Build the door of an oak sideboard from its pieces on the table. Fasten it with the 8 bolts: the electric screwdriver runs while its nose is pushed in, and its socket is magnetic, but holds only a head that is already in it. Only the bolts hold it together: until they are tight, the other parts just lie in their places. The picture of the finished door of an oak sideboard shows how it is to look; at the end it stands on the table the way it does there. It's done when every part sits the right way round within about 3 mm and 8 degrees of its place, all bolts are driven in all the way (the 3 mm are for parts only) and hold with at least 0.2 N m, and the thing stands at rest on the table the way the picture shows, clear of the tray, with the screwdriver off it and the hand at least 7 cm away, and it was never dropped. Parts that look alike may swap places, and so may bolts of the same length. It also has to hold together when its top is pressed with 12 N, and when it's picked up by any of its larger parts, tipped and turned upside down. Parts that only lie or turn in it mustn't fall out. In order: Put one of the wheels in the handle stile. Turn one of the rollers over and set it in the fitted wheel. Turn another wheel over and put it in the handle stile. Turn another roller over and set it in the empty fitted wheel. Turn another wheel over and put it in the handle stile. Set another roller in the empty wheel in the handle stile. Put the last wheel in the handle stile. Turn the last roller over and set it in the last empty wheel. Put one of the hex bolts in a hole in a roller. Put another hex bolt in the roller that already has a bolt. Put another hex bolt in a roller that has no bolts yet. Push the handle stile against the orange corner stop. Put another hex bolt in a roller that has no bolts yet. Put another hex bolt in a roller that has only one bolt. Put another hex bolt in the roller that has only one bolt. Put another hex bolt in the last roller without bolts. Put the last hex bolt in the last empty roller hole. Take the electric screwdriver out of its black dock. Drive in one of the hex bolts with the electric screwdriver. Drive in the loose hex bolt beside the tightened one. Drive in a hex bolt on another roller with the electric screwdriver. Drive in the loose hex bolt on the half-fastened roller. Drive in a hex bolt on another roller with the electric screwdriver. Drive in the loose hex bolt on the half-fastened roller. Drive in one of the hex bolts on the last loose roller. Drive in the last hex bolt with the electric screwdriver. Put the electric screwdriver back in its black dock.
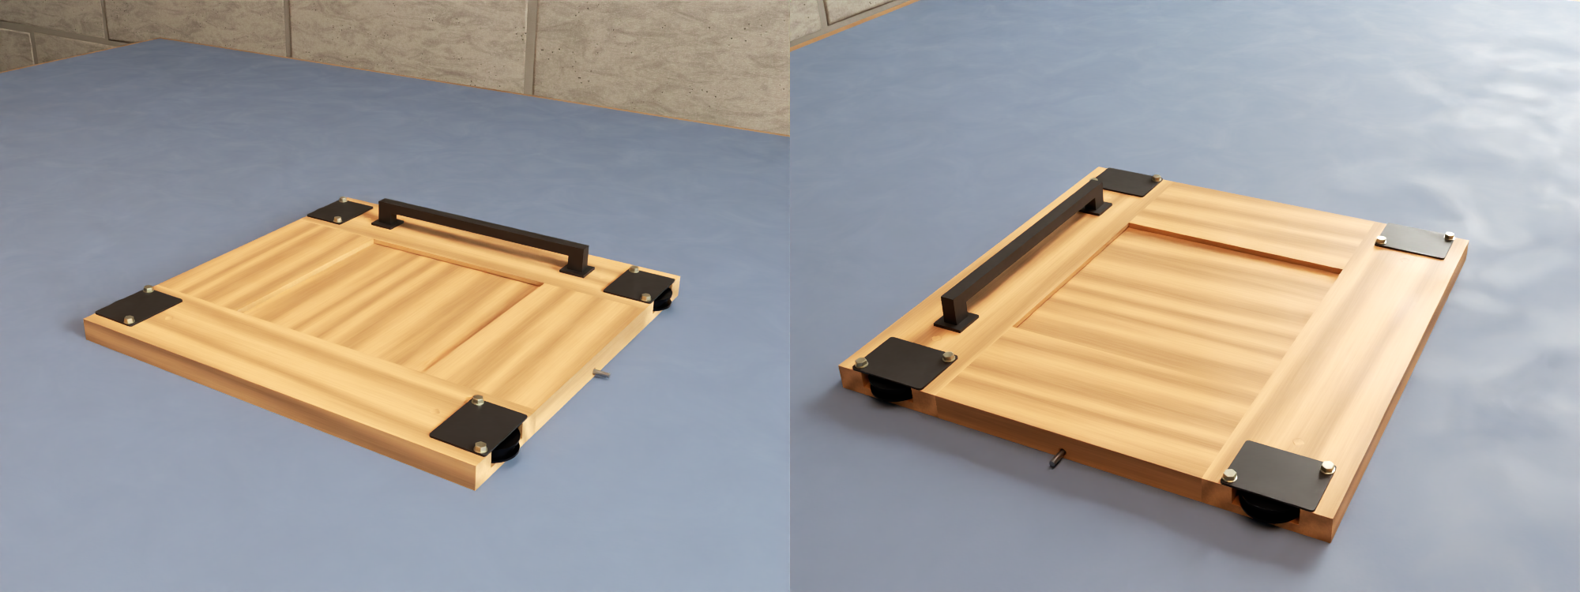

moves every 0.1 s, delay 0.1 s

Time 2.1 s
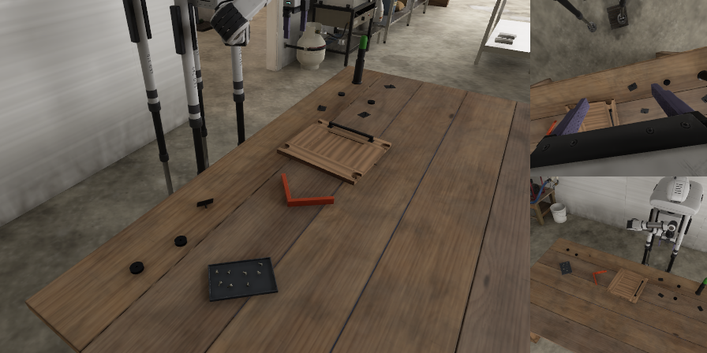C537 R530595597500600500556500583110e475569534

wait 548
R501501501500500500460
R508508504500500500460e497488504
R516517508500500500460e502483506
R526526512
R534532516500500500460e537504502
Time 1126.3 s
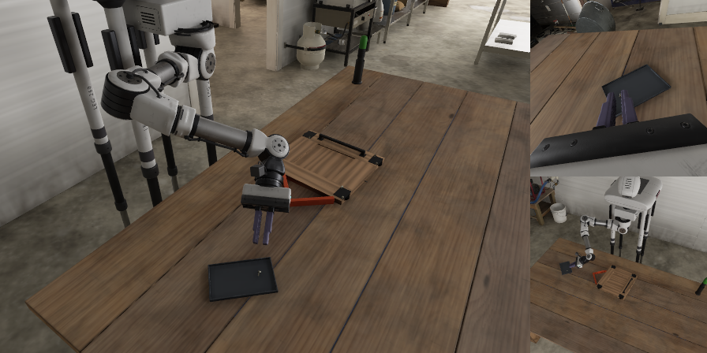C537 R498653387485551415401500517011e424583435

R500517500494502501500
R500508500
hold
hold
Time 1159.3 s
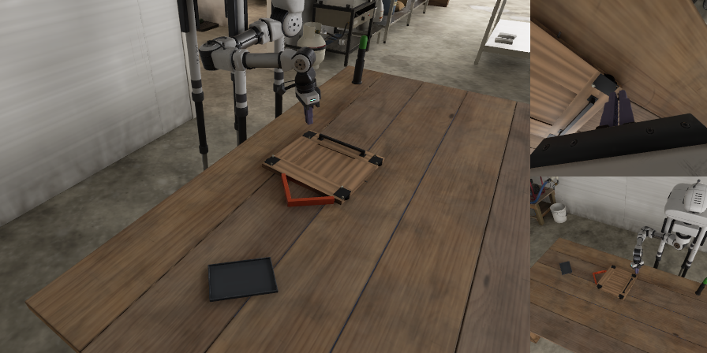C537 R542656536517598505474499596005e454610578

R499513498500500498500
R500509499500500499500
R500506500
R499504500
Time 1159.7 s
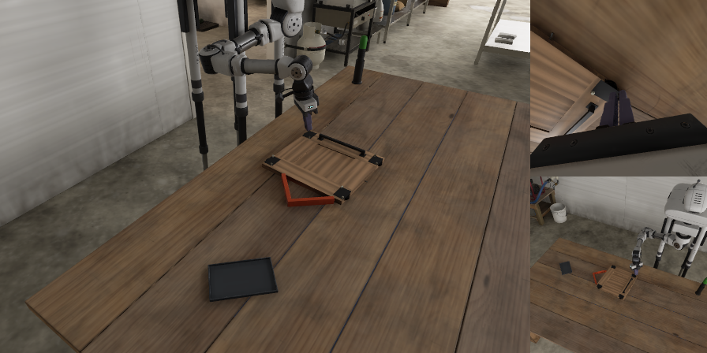C537 R542661535520598506474500596005e454613580

R500504500
R500502500
hold
hold
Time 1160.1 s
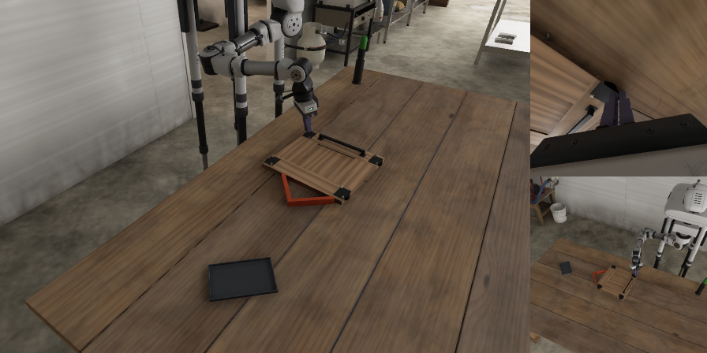C537 R541662535520598506474500596005e454613580

hold
hold
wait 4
R500501499500494500500
R501502499500485500500
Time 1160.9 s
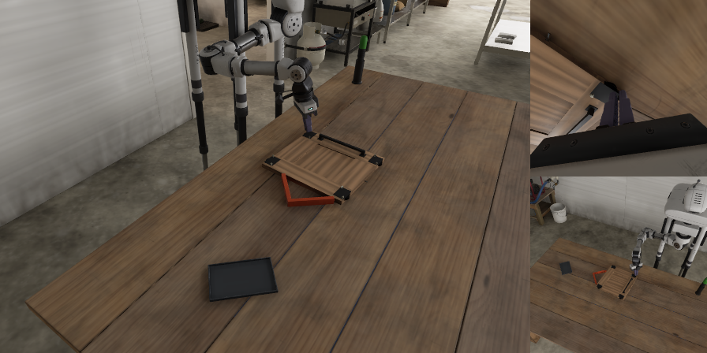C537 R541662535520598506474500596005e454613580

R502502499500479500500
R502502499500477500500
R502502499500478500500
R502501499500478500500
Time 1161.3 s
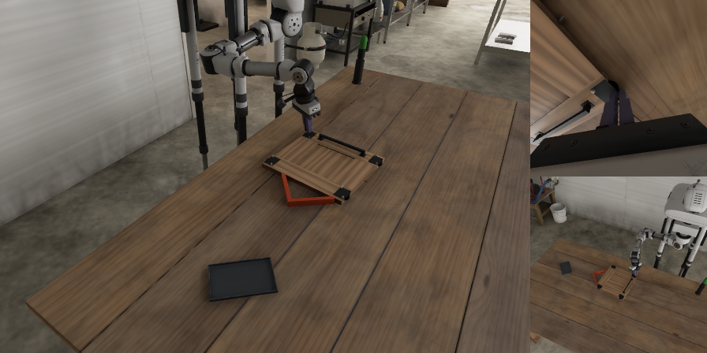C537 R542662534517598511450500587005e456612577

R502501499500477500500
R502501500500477499500
R502501500500478499500e507501493
R502502501500478500500
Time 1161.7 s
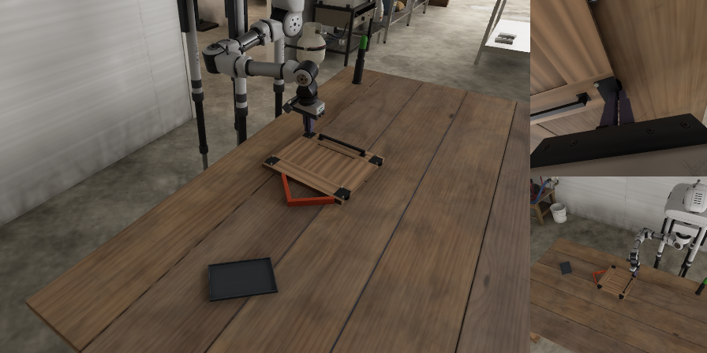C537 R542662534513598516423500563005e459610573

R501502501500477500500
R501502501500477500500
R501502501500478499500
R500501500500478500500
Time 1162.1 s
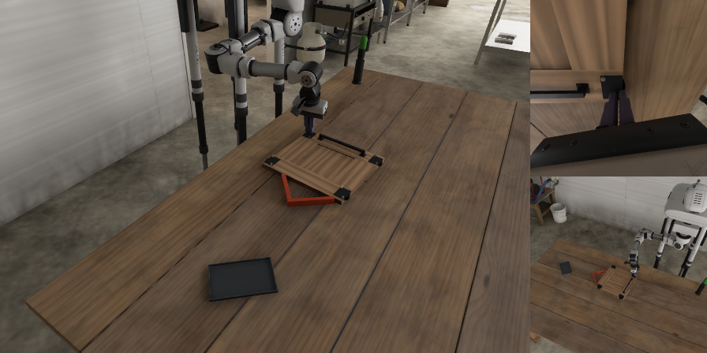C537 R542662534507598519407500536005e461608570

R501501500500477500500
R501501500500477500500
R501501500500478500500
R501501499500478500500
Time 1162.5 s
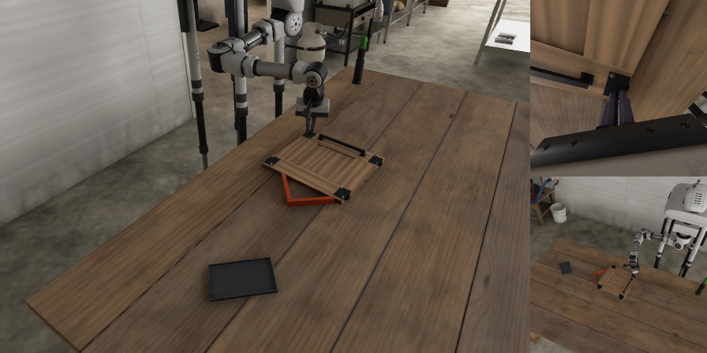C537 R543662534502598520400500508005e463606567

R502501499500478500500e508499493
R502501499500478500500
R502501500500478500500
R503501500499478500500
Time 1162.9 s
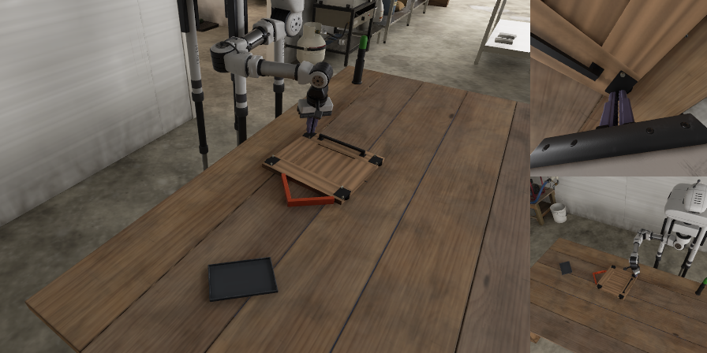C537 R543662534494598520404500473005e467605564

R503502500499477500500
R502502501500478499500
R501502501500484499500
hold
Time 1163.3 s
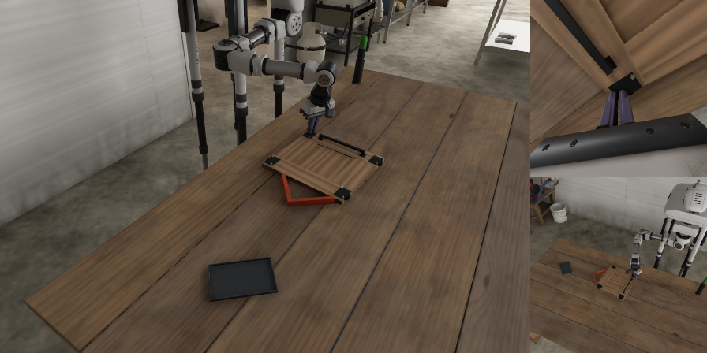C537 R544662534488598518415499447005e469603562

hold
hold
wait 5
R501502500500503500500
R500502500500511500500
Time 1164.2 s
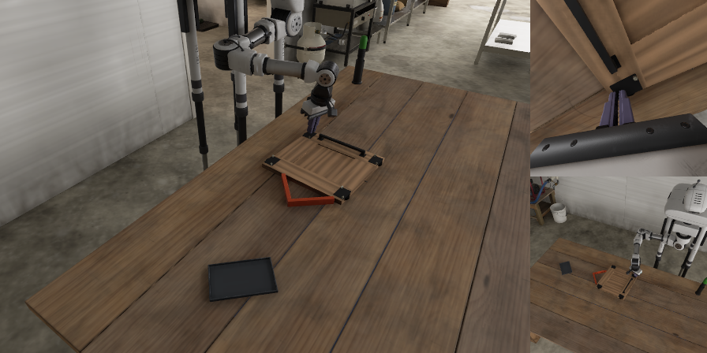C537 R544662534488598517418500443005e469602562

R500502500500518499500
R500502500500521499500
R500502500500521500500e495509505
R500502500500521500500
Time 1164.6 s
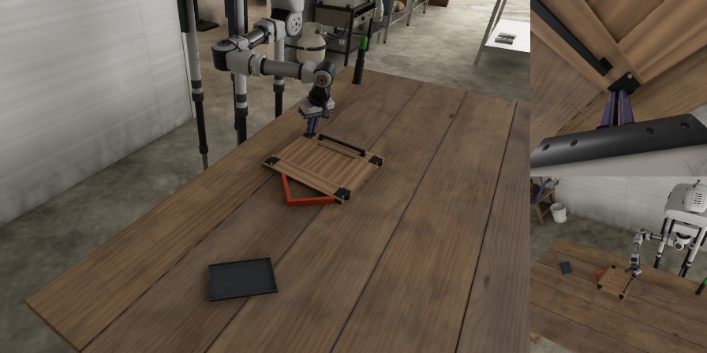C537 R543662534492598519407500462005e468603563

R500502500500521500500
R500502500500521500500
R500501500500521500500
R500501500500522499500
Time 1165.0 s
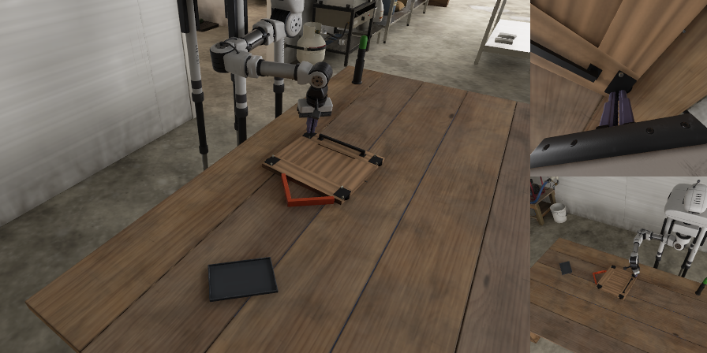C537 R543662534498598521400499494005e465606566

R499501500500522499500
R499501500500521500500
R500502500500521500500
R500502500500521500500e494507508
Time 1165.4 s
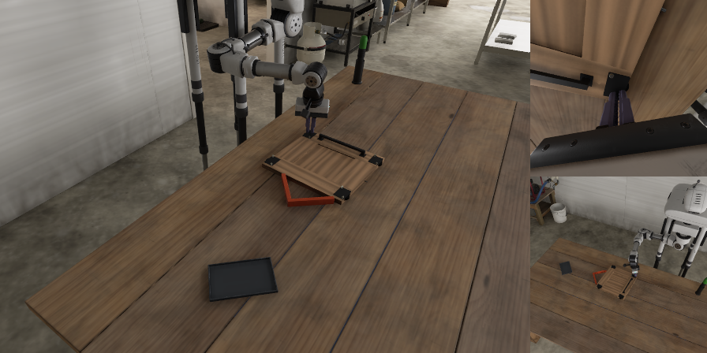C537 R543662534505598520403500523005e462607568

R500502500500521500500
R499502500500521500500
R499502501499521500500
R500502501499521500500
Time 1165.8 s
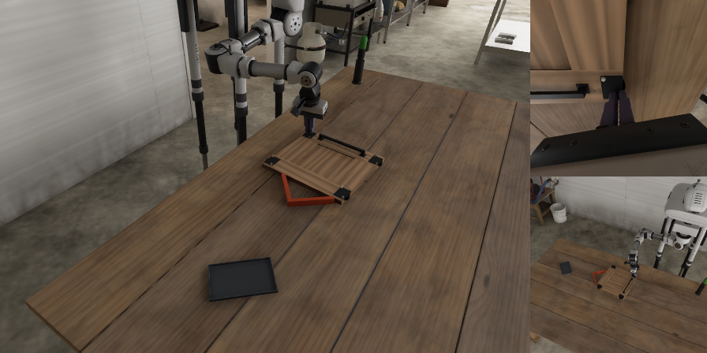C537 R542662534510598518413500550005e460609572

R500502501500521500500
R500502501501521500500
R500502501500521500500e495507508
R500502501500521500500
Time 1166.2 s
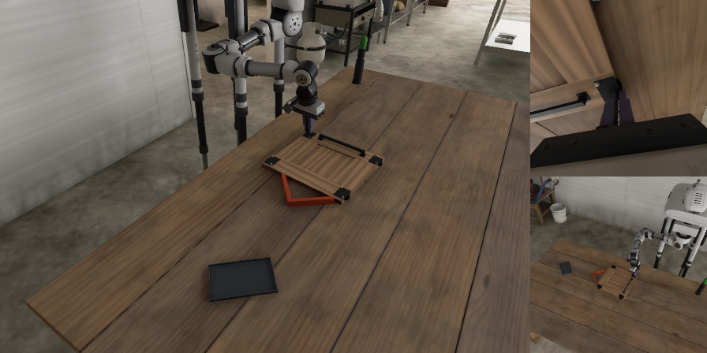C537 R542662534515598514431500573005e457611575

R500502501500521500500
R500502501501521500500
R500502501500521500500
R500502501500521500500
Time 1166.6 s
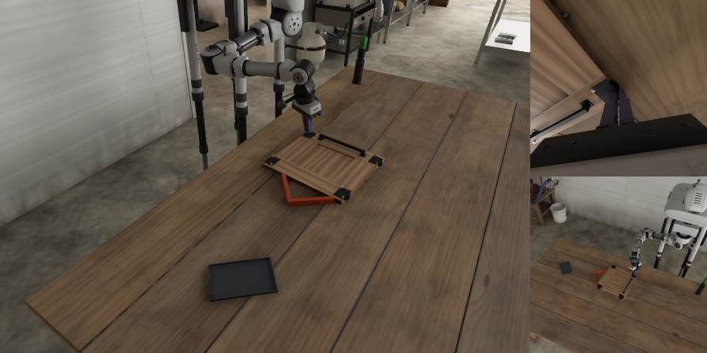C537 R542662535518598509455500589005e455612578

R500502501500521500500
R500502500501521500500
R500502500500521500500
R500502500500521500500
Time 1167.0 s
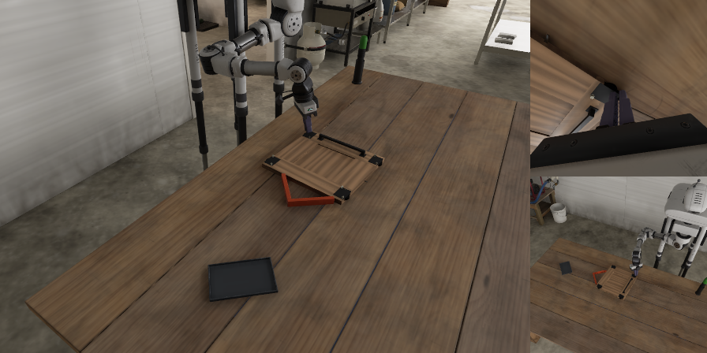C537 R542662535520598504483500598005e453613580

R500502500500518500500e498507505
R500501500500510500500
R501499500500504500500
R501498500
